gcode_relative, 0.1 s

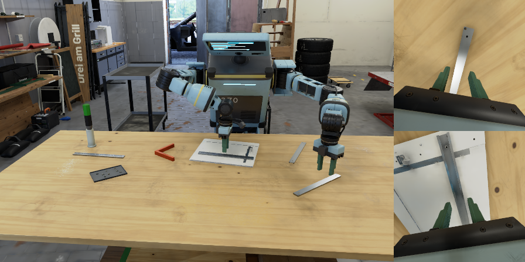R 438 -68 52, 0 0 -100, 98 -19 0, 38. L 656 348 59, 0 0 -100, 78 62 0, 44. Base. Camera 1878 -57 681, -93 -10 -35, -10 100 -2

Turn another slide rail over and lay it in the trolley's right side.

T1 G91 G1 X0.1 Y-0.2 Z13.9
T2 G91 G1 X-0.1 Y-0.7 Z-12.0 A0.0 B0.0 C0.0 S43.9
